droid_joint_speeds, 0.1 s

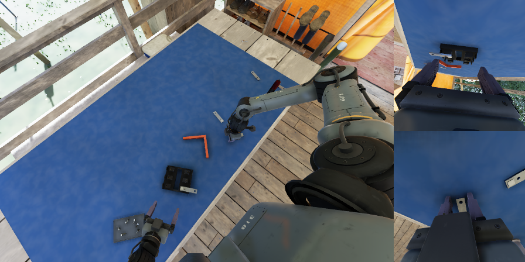R joints 34 68 -83 103 -47 -27 57, 284 -382 12, 0 0 -100, 83 -56 0, 38. L joints 44 61 -123 125 22 -21 35, 243 108 106, 37 -64 -67, 87 50 1, 94. Torso joints 520. Base. Head -43 69. Camera 200 -39 867, 26 -25 -93, -69 -73 0

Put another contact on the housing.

[0.00, 0.00, 0.00, 0.00, 0.00, 0.00, 0.00, 0.91, 0.00, 0.00, 0.00, 0.00, 0.00, 0.00, 0.00, 0.00, 0.000, 0.000, 0.000, 0.00, 0.00, 0.00]
